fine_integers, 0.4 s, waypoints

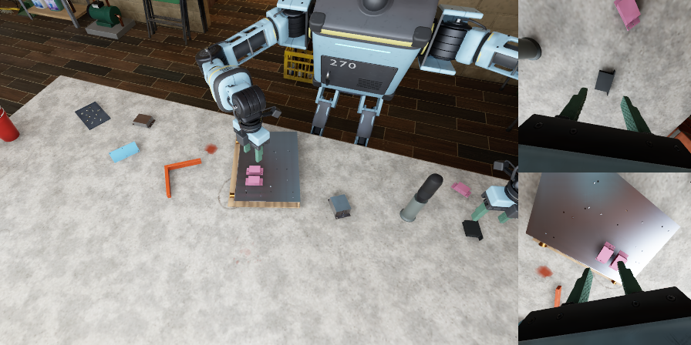R 544 -240 136, 0 0 -100, 46 89 1, 46. L 518 460 93, 0 0 -100, -24 97 0, 61. Base. Camera 1098 9 857, -55 -23 -81, -34 94 -3
54378,-23953,13571,7355,30512,76,4552,51815,45991,9329,3776,-31159,-49,6094,0,0,0

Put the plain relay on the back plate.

54393,-23952,13609,7332,30509,84,4552,51879,46542,5762,3269,-31237,-44,6093,2,-14,0
